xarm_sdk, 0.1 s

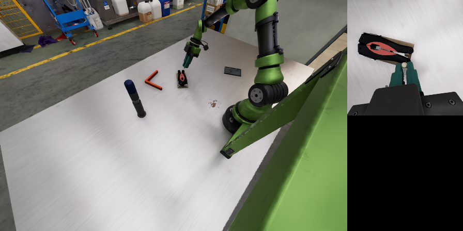R 464 -90 66, 7 41 -91, 96 -28 -5, 11. Camera 29 451 532, 38 -38 -84, -70 -71 0
arm.set_servo_cartesian([464.3, -90.1, 65.9, -176.7, -24.1, 72.3])
arm.set_gripper_position(96)

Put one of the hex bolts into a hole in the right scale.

arm.set_servo_cartesian([468.9, -86.6, 58.4, -179.7, -23.8, 78.1])
arm.set_gripper_position(0)
